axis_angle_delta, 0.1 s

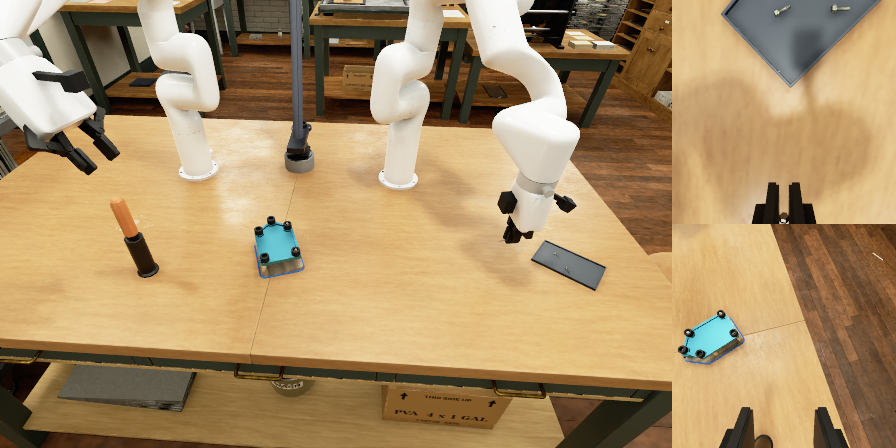R 576 -242 1120, 15 56 -82, 96 -26 0, 40. L 415 567 855, -9 4 -100, 99 13 -8, 6. Camera 1093 190 1427, -76 -5 -64, -7 100 1

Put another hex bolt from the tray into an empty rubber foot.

right position: 0.0 0.0 0.0
left position: 0.9 -3.8 1.0; rotation: 0.00 -0.04 -1.00 21.4; gripper: 0.0
